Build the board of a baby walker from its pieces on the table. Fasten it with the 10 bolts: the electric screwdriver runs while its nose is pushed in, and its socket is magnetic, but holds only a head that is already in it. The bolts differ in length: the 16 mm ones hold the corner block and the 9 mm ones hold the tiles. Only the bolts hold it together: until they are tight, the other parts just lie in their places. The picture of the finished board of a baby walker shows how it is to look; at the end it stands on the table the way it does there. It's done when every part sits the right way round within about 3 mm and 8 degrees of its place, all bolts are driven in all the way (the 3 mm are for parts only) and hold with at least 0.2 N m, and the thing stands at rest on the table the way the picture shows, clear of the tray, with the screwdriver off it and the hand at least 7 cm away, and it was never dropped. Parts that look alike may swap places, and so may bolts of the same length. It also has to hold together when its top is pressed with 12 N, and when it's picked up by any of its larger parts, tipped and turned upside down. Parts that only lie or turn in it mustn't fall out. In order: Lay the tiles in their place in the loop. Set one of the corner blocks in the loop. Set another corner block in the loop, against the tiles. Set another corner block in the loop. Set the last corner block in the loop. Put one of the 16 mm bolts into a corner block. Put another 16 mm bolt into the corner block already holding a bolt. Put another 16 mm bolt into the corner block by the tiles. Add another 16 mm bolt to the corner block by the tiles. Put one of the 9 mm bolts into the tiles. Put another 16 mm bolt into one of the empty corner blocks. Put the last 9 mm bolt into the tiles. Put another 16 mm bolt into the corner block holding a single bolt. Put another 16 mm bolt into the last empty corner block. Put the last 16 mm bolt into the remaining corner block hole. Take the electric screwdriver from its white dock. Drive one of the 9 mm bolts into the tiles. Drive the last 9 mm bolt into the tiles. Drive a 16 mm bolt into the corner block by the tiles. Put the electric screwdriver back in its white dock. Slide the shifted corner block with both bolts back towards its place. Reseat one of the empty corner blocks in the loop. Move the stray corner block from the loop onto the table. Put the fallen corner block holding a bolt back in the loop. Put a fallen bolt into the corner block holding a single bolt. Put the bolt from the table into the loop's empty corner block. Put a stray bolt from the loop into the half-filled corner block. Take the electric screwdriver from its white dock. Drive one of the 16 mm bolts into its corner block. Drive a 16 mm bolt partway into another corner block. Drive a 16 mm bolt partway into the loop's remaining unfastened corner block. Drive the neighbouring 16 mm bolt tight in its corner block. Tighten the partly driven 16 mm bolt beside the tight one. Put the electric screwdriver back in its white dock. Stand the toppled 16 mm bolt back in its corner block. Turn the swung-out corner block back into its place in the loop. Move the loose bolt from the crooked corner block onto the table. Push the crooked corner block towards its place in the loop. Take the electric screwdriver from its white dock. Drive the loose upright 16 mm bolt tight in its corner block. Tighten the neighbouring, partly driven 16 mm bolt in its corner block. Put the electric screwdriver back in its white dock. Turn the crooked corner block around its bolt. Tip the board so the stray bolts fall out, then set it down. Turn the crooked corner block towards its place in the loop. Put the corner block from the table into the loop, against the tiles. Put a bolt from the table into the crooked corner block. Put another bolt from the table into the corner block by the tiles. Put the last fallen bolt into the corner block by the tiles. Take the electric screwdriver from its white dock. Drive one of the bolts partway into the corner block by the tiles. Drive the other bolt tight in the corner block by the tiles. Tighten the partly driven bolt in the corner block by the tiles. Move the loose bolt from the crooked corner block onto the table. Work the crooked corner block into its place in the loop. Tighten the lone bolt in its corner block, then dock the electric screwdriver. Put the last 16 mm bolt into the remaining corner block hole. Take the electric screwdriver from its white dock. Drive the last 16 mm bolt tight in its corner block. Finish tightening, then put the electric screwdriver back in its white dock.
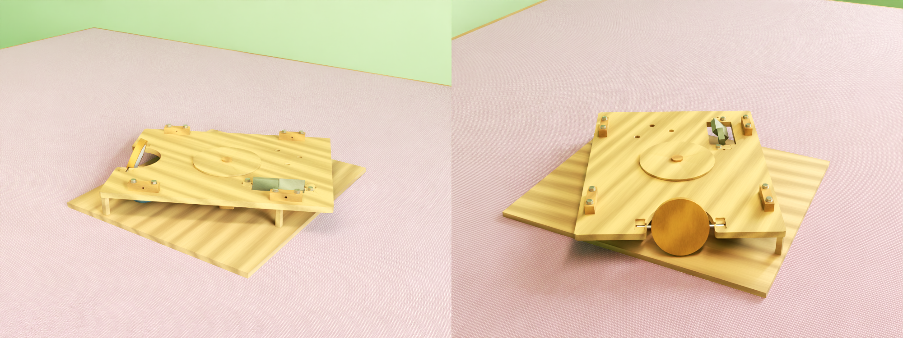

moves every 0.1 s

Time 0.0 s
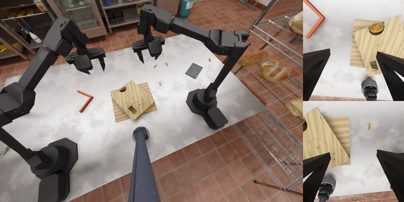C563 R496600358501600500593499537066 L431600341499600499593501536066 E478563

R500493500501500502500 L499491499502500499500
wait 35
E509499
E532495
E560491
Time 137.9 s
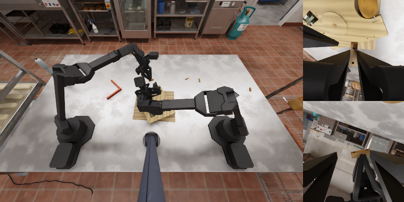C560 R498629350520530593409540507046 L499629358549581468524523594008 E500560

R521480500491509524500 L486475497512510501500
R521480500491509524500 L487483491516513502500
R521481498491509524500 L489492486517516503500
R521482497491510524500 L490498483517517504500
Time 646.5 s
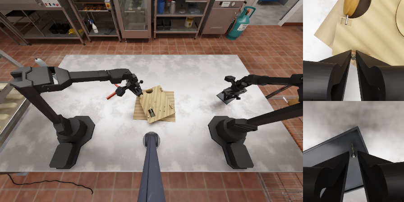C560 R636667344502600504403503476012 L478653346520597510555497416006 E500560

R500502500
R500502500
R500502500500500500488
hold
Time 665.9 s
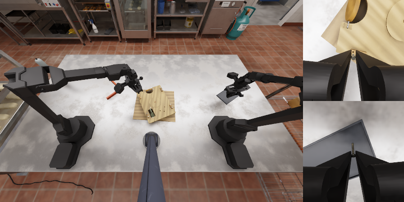C560 R637661346503600505403504477006 L478645346520597511556498417006 E500560

R517501526 L501512499
R518501529 L501513500
R518502529 L501510500
R517505527
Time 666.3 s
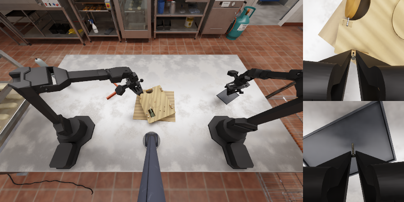C560 R642663353503600505403504476006 L478649346518598511556499417006 E500560

R514507521 L501500500500500499500
R508509512501500500500 L502498500
R504507505
hold
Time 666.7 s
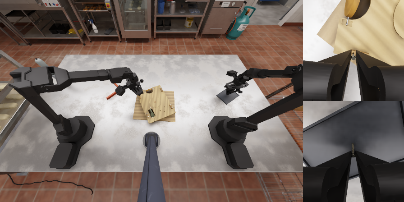C560 R644666356503600505403504476006 L478650346518598511556499417006 E500560

R502500503501500499514
R501499502501500500506
R501499502
hold
hold
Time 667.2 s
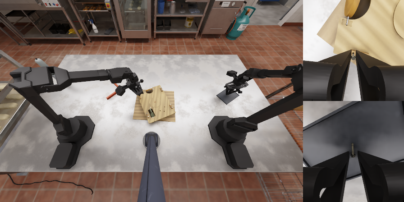C560 R644667356503600505403504476012 L478650346518598511556499417006 E500560

hold
R502494503501501499500
R504486506503501499500
R505479508
R505473509504500498500
R504474509
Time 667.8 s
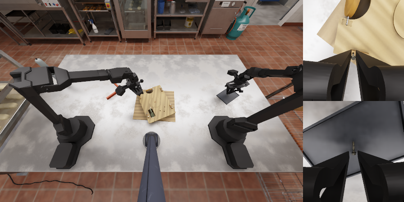C560 R645664357503600505403504476012 L478650346518598511556499417006 E500560

hold
hold
hold
hold
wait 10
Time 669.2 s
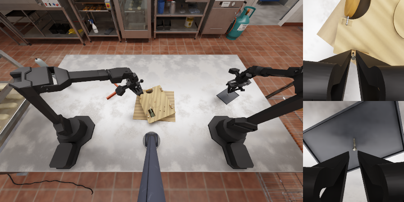C560 R645661357503600505403504477012 L478650346518598511556499417006 E500560

hold
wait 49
R501492503 L502496501
R501494499502500499500 L502498501
R501495495502501500500 L502500501
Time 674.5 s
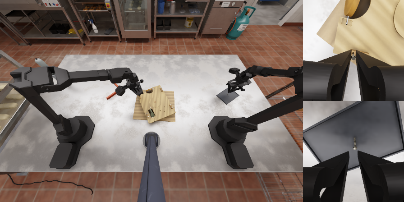C560 R645661357504600506403505477012 L478650346518598511556499417006 E500560

R501497490 L502501501
R502498489501502500500 L502501500
R502497491 L502501500
R501497494 L501501500
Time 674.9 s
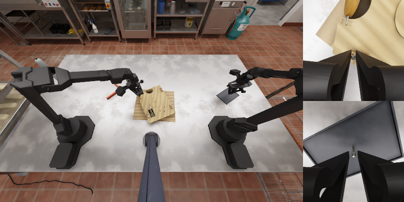C560 R645662353503600504403504478012 L478651346518598511556499417006 E500560

L501501500
L501501501
hold
L501500501
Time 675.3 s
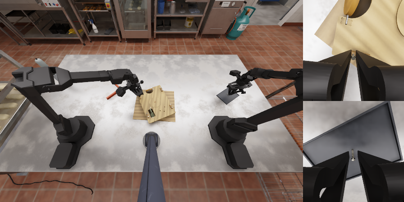C560 R645662352503600504403504478012 L478653346518598511556499417006 E500560

hold
hold
hold
hold
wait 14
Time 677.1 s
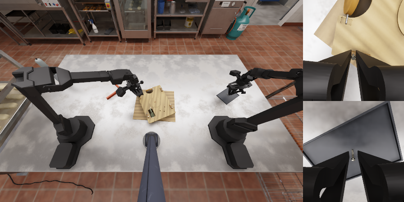C560 R645662352503600504403504478012 L478653346518598511556499417006 E500560

hold
hold
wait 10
R502495502 L502497501
R501500501 L502498501
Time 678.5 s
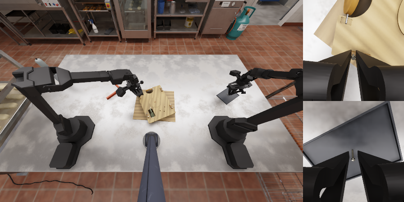C560 R645662352503600504402504478012 L478653346518598511556499417006 E500560

R501504500
R501507499 L503499501
R501508499 L503499501
R501508499 L503500501
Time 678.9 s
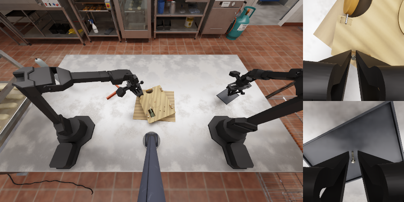C560 R645664352503600506402504478012 L478654346518598511556499417006 E500560

R501507499
L503499500
R501503499 L502498500
R501502500
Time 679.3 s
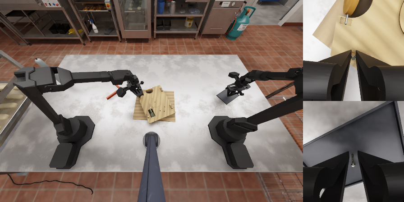C560 R645666352503600506402505478012 L478654346518598511556499417006 E500560

R501502500
R501503500
hold
hold
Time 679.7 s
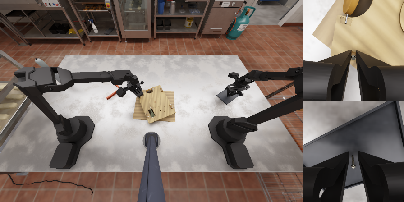C560 R645667352503600506403505478012 L478655346518598511556499417006 E500560

R501501500500500500488
hold
hold
hold
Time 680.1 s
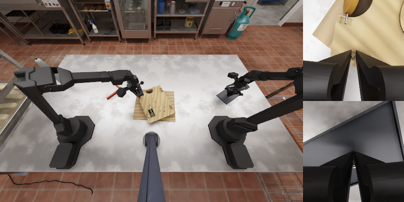C560 R644667352503600505403504478001 L478655346518598511556499417006 E500560

R505501500501501499500
hold
hold
hold
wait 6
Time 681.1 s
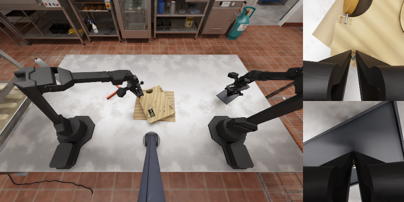C560 R644667352503600506403504478002 L478655346518598511556499417006 E500560

hold
hold
hold
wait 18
R504496501 L503494501501500499515
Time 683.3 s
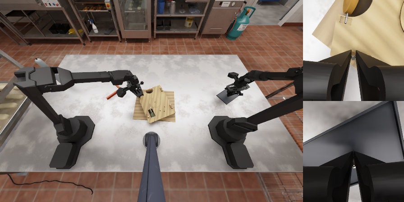C560 R644667352503600506403504478002 L478655346518598511556499417006 E500560

R503486504502500499500 L504491502501500498505
R500474509503499499500 L504489503
R495463515505496500500 L504489503502500497500
R485460523506491503500 L505485503
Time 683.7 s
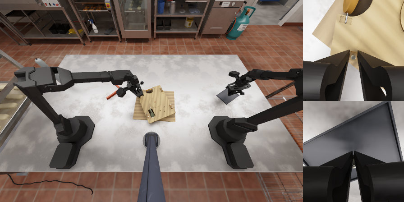C560 R644663353502600506403504477002 L478655346518598511556499417011 E500560

R473468529506486506500 L505476503502500496500
R464477534507483508500 L507466505503500495500
R459483538509481509500 L511454509504500493500
R456488538509481509500 L519450516506499490504
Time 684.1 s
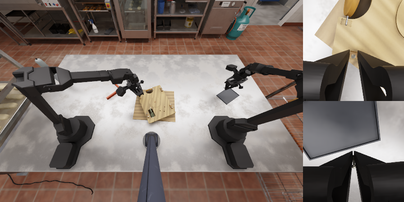C560 R634656361493599511408498460002 L479651346518598511556499417011 E500560

R454490537509481509500 L531456525507499488500
R452490536509481509500 L541460533509498485500
R450490535509481510500 L547463538510498483500
R448490533510481510500 L549464540511497482500
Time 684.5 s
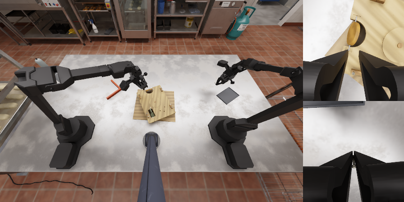C560 R619654371480597515420493440002 L489640354530594519556499417015 E500560

R446489531510481510500 L548460541511497481500
R444489529510481510500 L547459541511497481500
R443489527511481510500 L545461541511498481500
R442488526511482510500 L541468538510498483500
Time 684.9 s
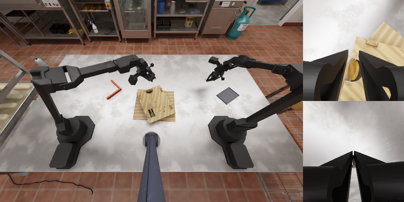C560 R601653378466592517437491423002 L503631366545584529558497419015 E500560

R441487524511482510500 L535478532509499486500
R440485522511482510500 L528488525507499490500
R439484519512482511500 L521494517
R438483516512482511500 L514495511
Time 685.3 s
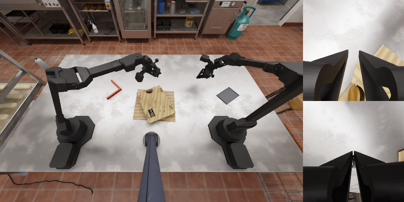C560 R583650383452586518456494411002 L512630374553577535559497419015 E500560

R437482513512483511500 L509493507
R436482510512483511500
R434481508512483512500
R434481505512484512500
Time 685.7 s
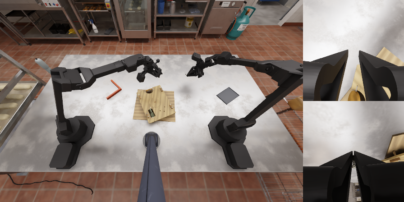C560 R563647385440578516476501403002 L514631375553577536559497419015 E500560

R434480503512484512500
R434480500512485512500 L503487503
R433480497512485513500
R433480494512485513500
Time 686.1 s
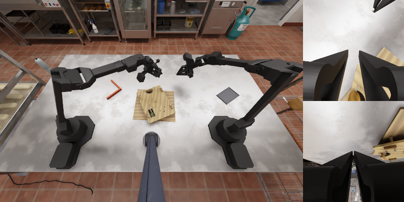C560 R542644384428568512494510401002 L514631375553577536559497419015 E500560

R434478491512486513500
R438478490511487512500
R445479491510489511500
R455482493509491510500
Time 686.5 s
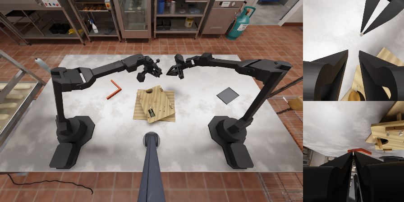C560 R523640380419558506508521403002 L514631376553577536559497419015 E500560

R466485496507494508500
R477487499505497506500
R486489501
hold
